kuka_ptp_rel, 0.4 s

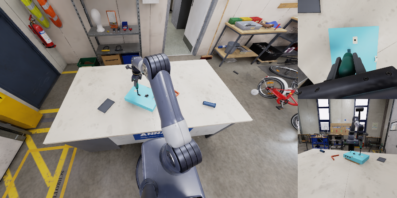R joints -16 59 53 8 63 120, 644 196 216, 4 14 -99, 95 -30 -1, 31. Torso joints 586. Base. Head -6 54. Camera 14 146 843, 58 -6 -81, -10 -99 0

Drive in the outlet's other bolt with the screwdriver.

PTP_REL {A1 -0.08, A2 -1.19, A3 -0.47, A4 -0.12, A5 1.60, A6 0.33}
GRIP(0.0)
